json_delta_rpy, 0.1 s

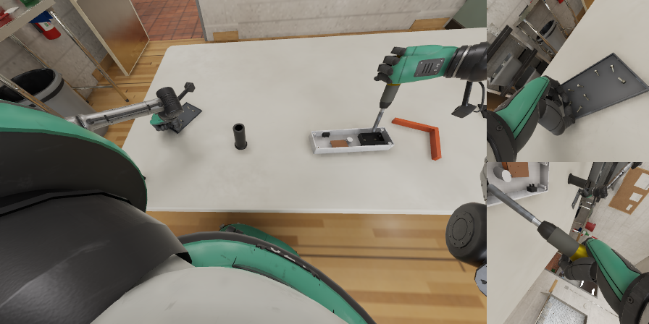R 700 -114 197, 80 45 -40, -53 84 -13, 0, tips 35 63 103, 19 36 70, 5 35 70, -9 31 65, -21 30 62. L 385 504 -1, 1 3 -100, -7 -100 -3, 1, tips 18 -35 106, 18 -59 108, 7 -43 74, -10 -40 66, -22 -39 60. Base. Head 26 54. Camera 125 31 500, 41 25 -88, 43 -90 -6

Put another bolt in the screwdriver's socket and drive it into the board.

{"right": {"index": {"index_x": 1.0, "index_y": 0.0, "index_z": -0.5}}, "left": {"grip": 0.00, "index": {"index_x": 0.0, "index_y": 1.0, "index_z": 0.0}}}
